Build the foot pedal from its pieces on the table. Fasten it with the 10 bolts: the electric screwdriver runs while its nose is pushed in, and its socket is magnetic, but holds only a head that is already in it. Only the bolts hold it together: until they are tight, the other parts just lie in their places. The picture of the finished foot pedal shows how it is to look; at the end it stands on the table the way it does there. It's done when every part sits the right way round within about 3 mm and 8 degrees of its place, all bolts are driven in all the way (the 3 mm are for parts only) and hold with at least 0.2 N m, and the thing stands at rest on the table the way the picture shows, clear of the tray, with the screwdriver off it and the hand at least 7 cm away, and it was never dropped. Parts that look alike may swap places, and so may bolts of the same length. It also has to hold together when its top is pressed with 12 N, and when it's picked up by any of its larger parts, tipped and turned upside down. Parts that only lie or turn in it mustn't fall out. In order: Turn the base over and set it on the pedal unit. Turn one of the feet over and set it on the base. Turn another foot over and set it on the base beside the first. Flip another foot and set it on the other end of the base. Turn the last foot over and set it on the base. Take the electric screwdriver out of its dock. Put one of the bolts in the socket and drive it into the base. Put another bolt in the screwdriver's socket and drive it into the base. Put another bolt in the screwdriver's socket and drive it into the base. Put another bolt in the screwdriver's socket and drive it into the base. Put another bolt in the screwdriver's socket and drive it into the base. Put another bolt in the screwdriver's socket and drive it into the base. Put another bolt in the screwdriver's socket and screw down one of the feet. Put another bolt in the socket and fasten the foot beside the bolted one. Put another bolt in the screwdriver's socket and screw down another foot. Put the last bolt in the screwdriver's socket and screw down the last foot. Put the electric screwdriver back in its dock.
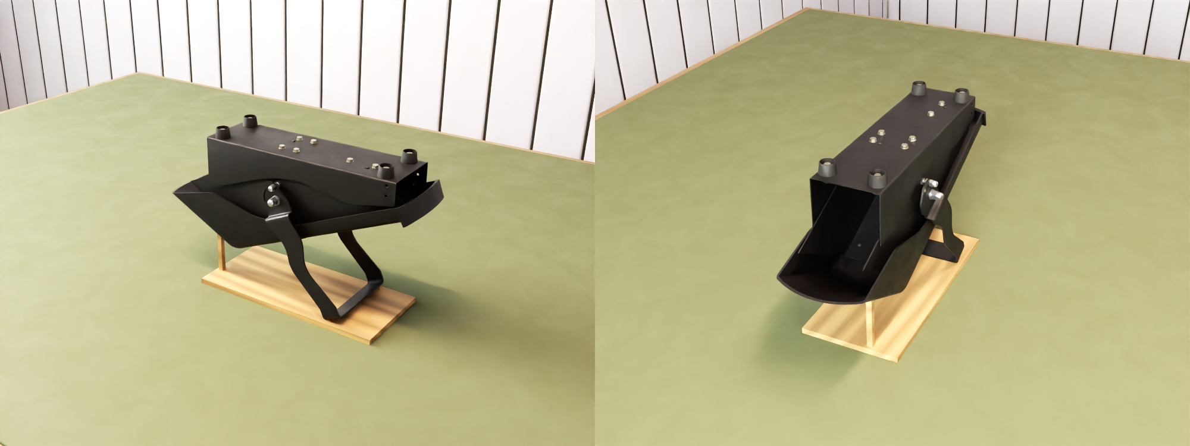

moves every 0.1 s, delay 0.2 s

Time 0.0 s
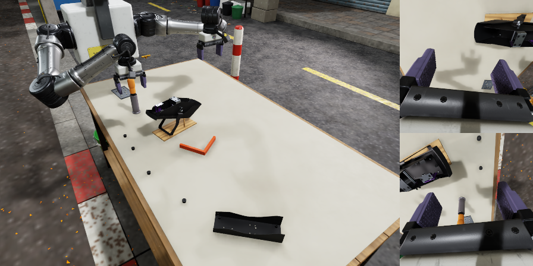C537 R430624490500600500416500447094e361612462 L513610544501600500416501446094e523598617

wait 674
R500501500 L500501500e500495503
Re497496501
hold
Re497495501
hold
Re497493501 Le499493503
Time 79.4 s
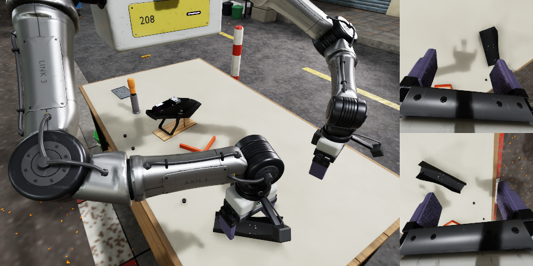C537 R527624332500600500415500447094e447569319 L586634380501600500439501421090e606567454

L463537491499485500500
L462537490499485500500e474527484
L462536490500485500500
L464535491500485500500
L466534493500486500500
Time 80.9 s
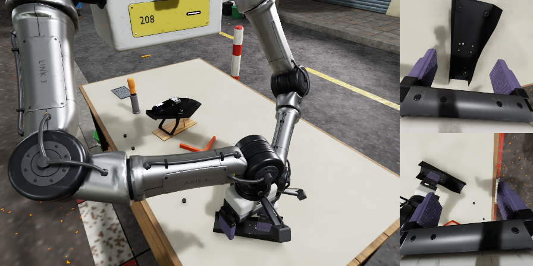C537 R527624332500600500415500447094e447569319 L552677371500600500483500401090e576593440

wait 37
L500502500500500500494
L500505500
L500511499
L501518499500500500504e494502493
L501522499
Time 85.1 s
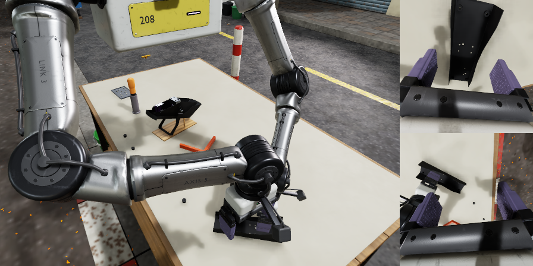C537 R527624332500600500415500447094e447569319 L552678371500600500483500401090e575593440

L501523499
L499523499
L499520499
L499516499
L500513500
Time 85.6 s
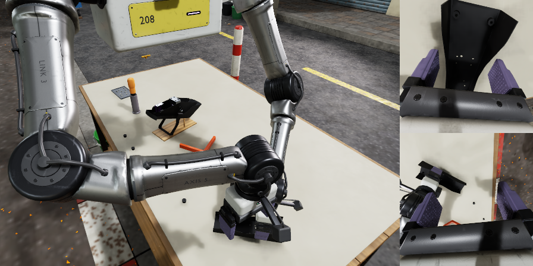C537 R527624332500600500415500447094e447569319 L551691370500600500483500401084e568596435

L500509500
L501506500
L501503500500499500460
L501501500500499500460
L500500500500500500460
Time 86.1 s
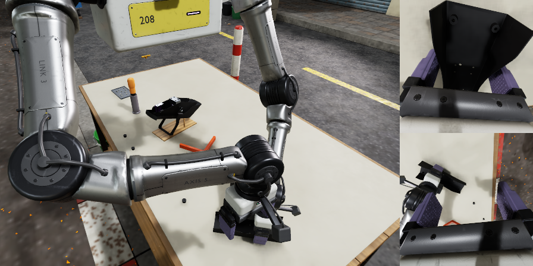C537 R527624332500600500415500447094e447569319 L552695370500600500483500401084e565597432

hold
hold
L500500500500500500460
L500500500500500500460
L500500500500500500490
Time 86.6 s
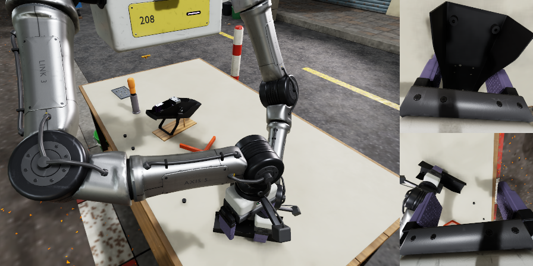C537 R527624333500600500415500447094e447569319 L552695370500600500483501401066e565597432

L500500500500500500490
L500500500500500500490
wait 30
L499500500500500500500
hold
hold
L500500500
hold
hold
hold
hold
hold
hold
hold
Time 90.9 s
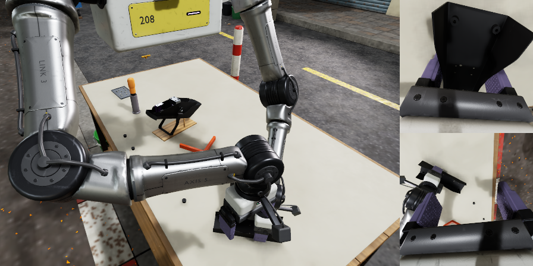C537 R527624332500600500415500447094e447569319 L552695370501600500483500401066e565597432

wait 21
L500498500
L500496500
L500491500
L501483500
L501474500e517494510
L499468499
L499463499
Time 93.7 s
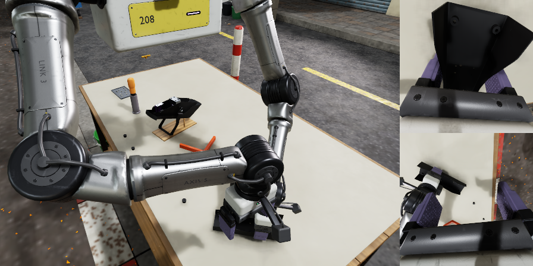C537 R527624332500600500415500447094e447569319 L552690371501600500483500401066e570596436

L498459499
L500454500e522489510
L500450501
L501448500
L500448499
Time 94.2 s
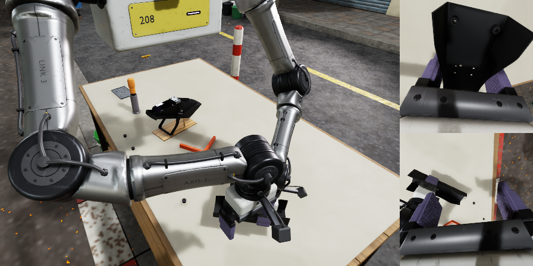C537 R527624333500600500415500447094e447569319 L551668371501600500483500401066e581590442

L499451499e517487501
L499456500
L501469500
L501483499
L501493499
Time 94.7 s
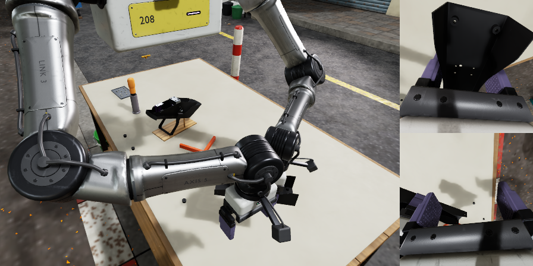C537 R527624332500600500415500447094e447569319 L551643371501600500483500401066e588585443

hold
hold
hold
hold
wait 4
B495500505
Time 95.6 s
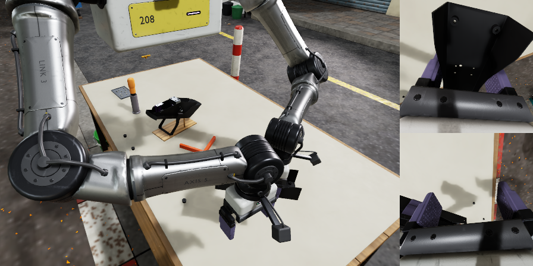C537 R527624332500600500415500447094e447569319 L552640371501600500483500401066e589584443

B487500515
L499500502 B478500527
B469500537
B460501547
B452503555
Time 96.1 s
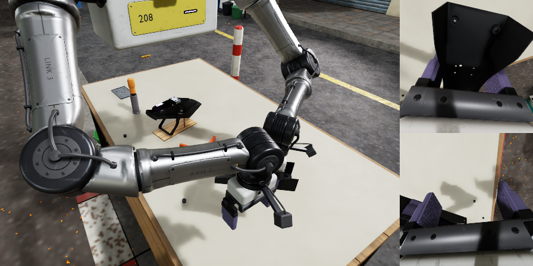C537 R529624341500600500418500443094e449569322 L551640380501600500489500401066e586584452

B446506562
B440509569
B436513574
B434517576
B433521578
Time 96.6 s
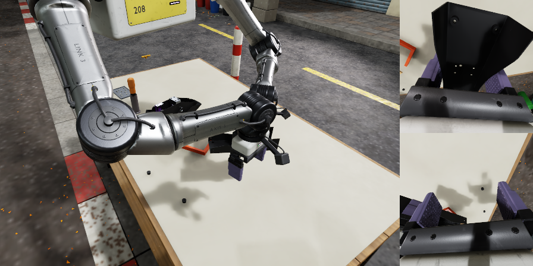C537 R534624380500600500433500426094e459569342 L547640424501600500511500401066e565584498

B435524578
B438527576
B443530572
B450531567
B456529561
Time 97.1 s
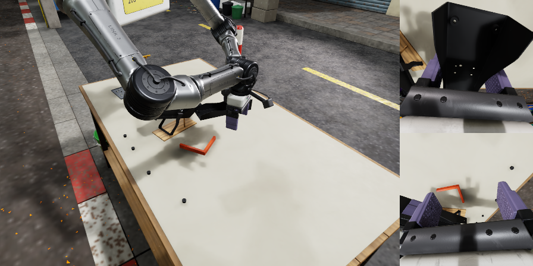C537 R533624443500600500459500409094e475569387 L532640488500600501541500409066e522584569

B463527554
B470524545
B478519535
B486514524
B492508514
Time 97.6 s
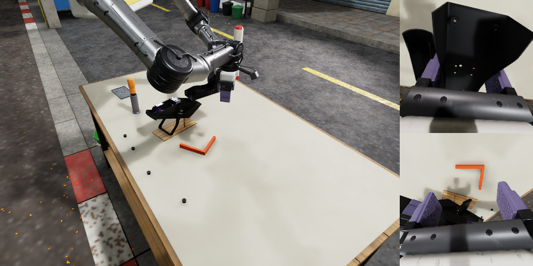C537 R529624480500600500476500403094e481569412 L520640525500600501557500418066e498584600

hold
hold
hold
hold
hold
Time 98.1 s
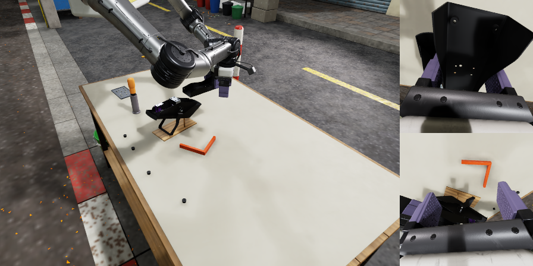C537 R528624487500600500479500402094e483569420 L517640531500600501560500420066e491584608

hold
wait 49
R500500500500500500496
R499498499502498499500 L500497498499501498500
R499494498504495498500 L499493495497503495500
R497489496509490497500 L497487489494506489500
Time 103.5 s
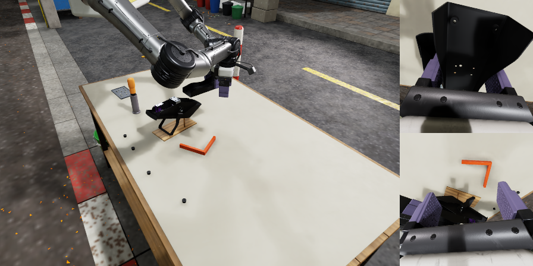C537 R528624487500600500479500402094e483569420 L517640531500600501560500420066e491584608

R496484495514485495500 L495482485491508483500
R494480492518481493500 L494477479489511478500
R493478492520479492500 L494474476487512475500
R492480490520479492500 L494473476487512475500e491501508
R491482488520479492500 L493472478487512475500
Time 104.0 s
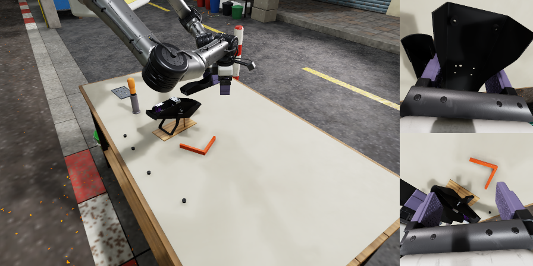C537 R526617485506598520501520402090e477567409 L516633525524596487547477415066e488585611

R489488485520478492500 L492471477487513475500
R486493482521477492500 L491470477487513474500
R484496480522477492500 L491469477487512474500e490503504
R483497478522477492500 L491470477487512475500
R484497479521477491500 L489475475487513475500
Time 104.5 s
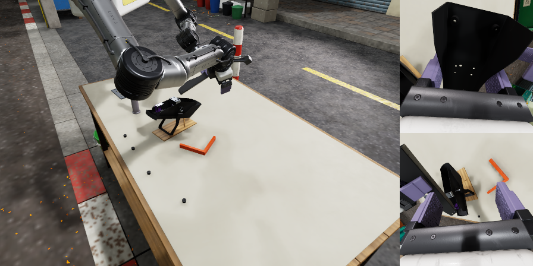C537 R520610477504582557543550425090e462564393 L512617512557569456507442419066e482586615

R484498480520478492500 L486481472487513474500
R483498479520478492500 L485487471487512474500e482513490
R483497477521477491500 L484491471487512475500
R483497476522477491500 L483494469487513475500e486514483
R483498477521477492500 L481495467488513475500e502510478
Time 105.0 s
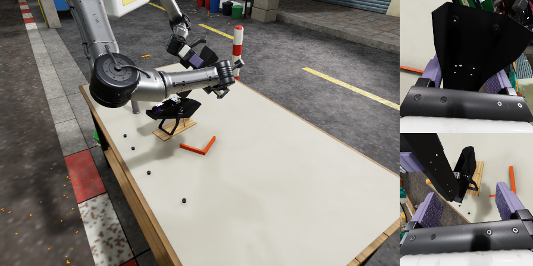C537 R510608465483553583576561477090e448567387 L504605496566520428456433441066e472592611

R484498481519479492500 L482496469489512476500e514506476
R486498488515483493500 L486495474490510479500
R484502500510488496500 L490497482492507486500
R485505511505493498500 L494497490495505492500
R487506517502497499500 L497498496498502496500
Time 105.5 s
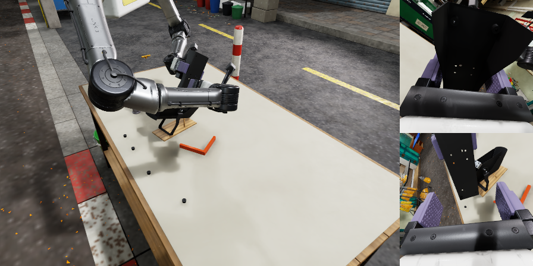C537 R502607455458528586584549525090e448571389 L495602481549478416421449467066e476596600

R491506517
R492504513
R496502508
R498501503
hold
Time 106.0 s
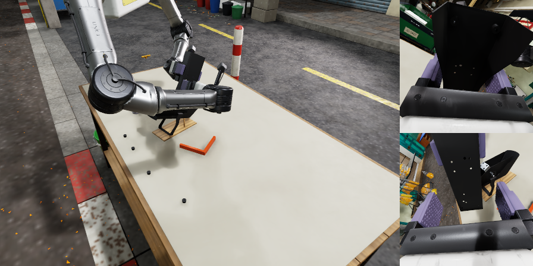C537 R496610462454526585583547530090e446573391 L493602479546474415417452470066e477596599

hold
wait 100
R500500500500500500494
R500500502
R498500504
R495501509501500501500
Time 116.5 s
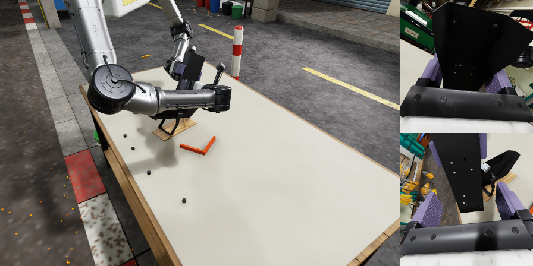C537 R496610463454526585583547530090e446574391 L494602480546474415417452470066e477596599

R492503513
R490504516
R490504516
R492504515
R493504513e500502503
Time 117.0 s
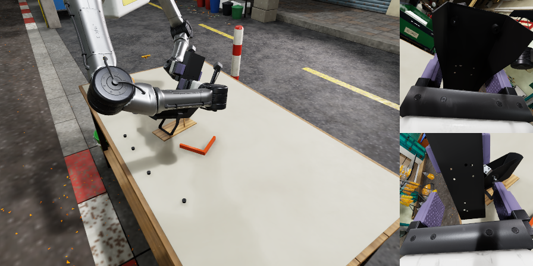C537 R493611468454525585583547531084e445576393 L494602480546474415417452470066e477596599

R494503510
R496502507
R497502505
R498501503500500501460
R499500501500500501460
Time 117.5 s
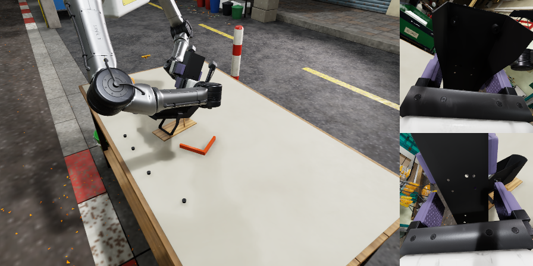C537 R489613475454525585583547531084e444577394 L494602479546474415417452470066e477595599

R500500500500500500460
R500500500
hold
R500500500500500500460
R500500500500500500460
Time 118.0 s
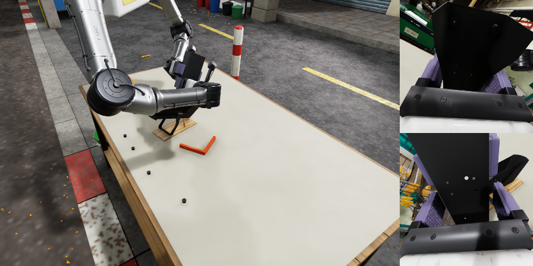C537 R489613476454525585582548531077e444578395 L494602479546474415417452470066e477595599

R500500500500500500490 L500500500
R500500500500500500490
R500500500500500500490
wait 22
L500500500500500499519
hold
hold
hold
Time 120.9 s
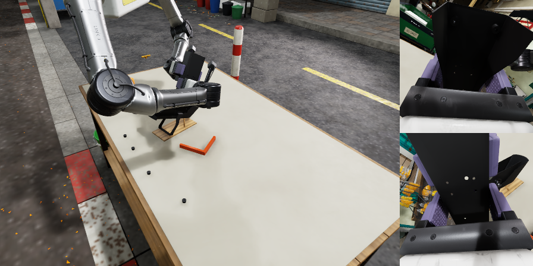C537 R489613476454525585583547530066e444578395 L494602480546473415417453470066e477595599

hold
hold
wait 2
R501499499 L500500501
R502499498 L499501504
R503498497 L496502509
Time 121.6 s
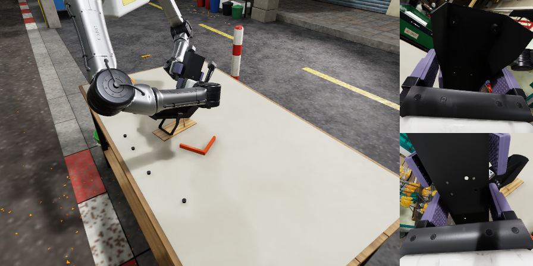C537 R489613476454525585582548530066e444578395 L493602480546473415417453470085e477595599

R504497494 L491504516
R505497492 L488507523501500501500
R506497491499501500500 L488509527502500502500
R505499493497501500500 L491510529504499504500
R503501498494502499500 L498511530509498508500
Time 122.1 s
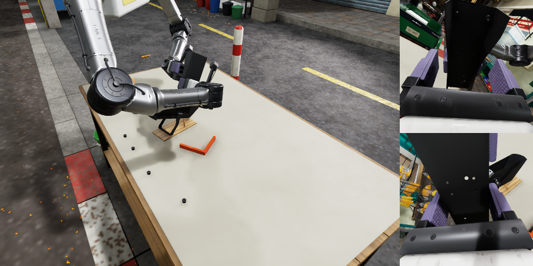C537 R491612472455525585583548530066e445576393 L489605489546475415418452469085e475593607

R501503504493504499500 L506512530514497512500
R500504506493504499500 L512512530518497514500e484486533
R500504504493503499500 L514511529519497516500
R500504505492504499500 L514510529519497516500
R500506508491505499500 L514510529520496516500
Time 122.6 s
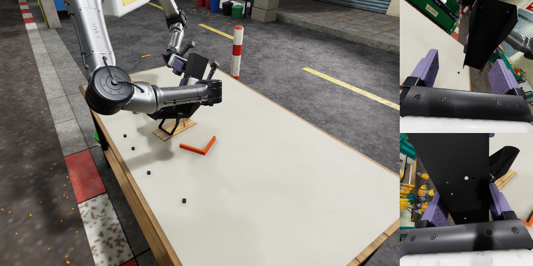C537 R492614473459535584584550520066e444575392 L492611504552504415429447454085e470588621

R499508510489506498500 L515512530521496517500
R498508511487507498500 L515514534523496519500
R498508512486507499500 L515515537524496520500
R498508513486507499500 L515515539525496521500e536464509
R498508513486507498500 L515513539525495521500
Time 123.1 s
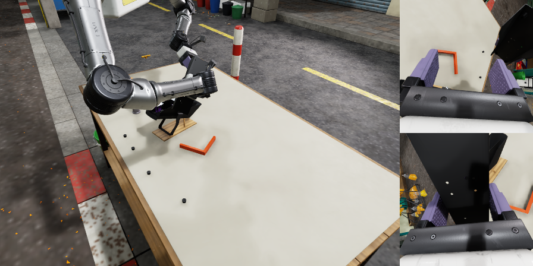C537 R491618479470555578587550498066e445574391 L501618523547556432452452427085e483570633

R498508512486507498500e510498502 L515511538524495520500
R498508512486507498500 L513512538524496520500
R498507511487506498500 L514512540525496520500
R498507511487506498500 L513511540525495520500e521478496
R498507511487506499500 L512509538523495519500
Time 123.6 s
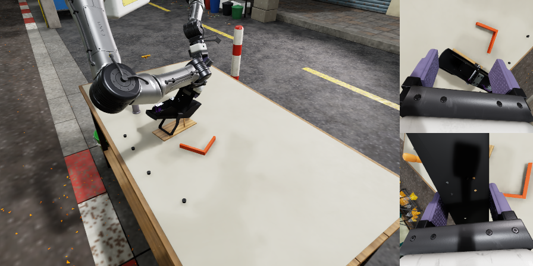C537 R490622485480573565586544476066e448573392 L507624541526590465470474408085e495557635

R498507511487507499500 L510506531519496516500
R498508511487507498500 L506504520513497511500
R497508511486507498500 L503503510507499506500
R497508511486507498500 L501502504503500502500
R498507512486507498500
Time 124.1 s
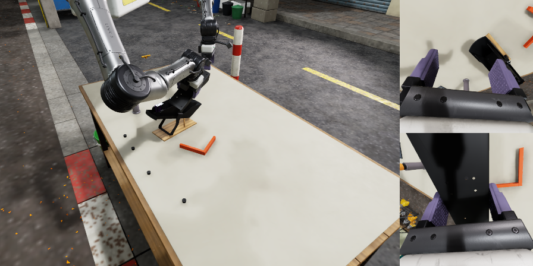C537 R489626491489588547583534456066e453577398 L512627557502600498479499402085e503549633

R498507511486507498500 L501500500
R498506511487506498500
R497506510487506499500
R497507509488506499500
R497508509489505499500
